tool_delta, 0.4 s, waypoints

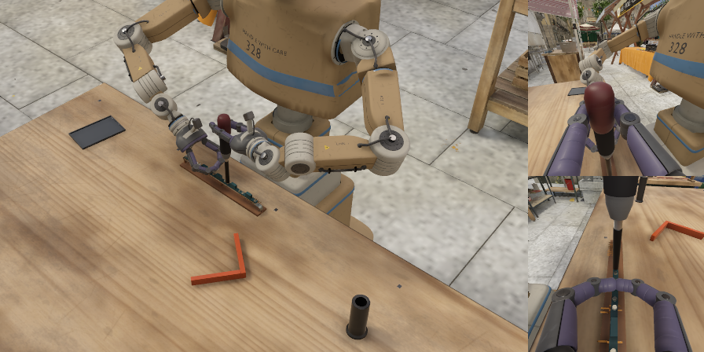R -144 1122 1269, 64 50 -58, -67 0 -74, 0, tips 0 -6 130, 0 5 130. L -105 955 1264, -50 14 86, 86 -1 51, 12, tips 0 -8 150, 0 -37 157. Base. Camera 1178, -1 67 74, 100 1 0

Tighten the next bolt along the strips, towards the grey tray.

R500500500t500502498i500495497 L498501498488500502488t506451460i494562483 B500500500
